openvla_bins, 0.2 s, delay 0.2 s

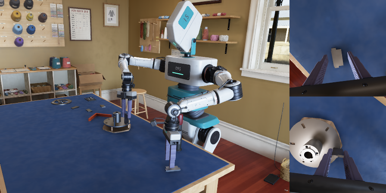R -120 127 1541, -2 99 15, 84 10 -54, 32. L 119 307 1106, -2 97 26, -18 -26 95, 58. Base. Camera 622, 3 -97 -26

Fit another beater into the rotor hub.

127 130 127 130 128 127 0 128 128 128 128 128 128 116 128 128 128
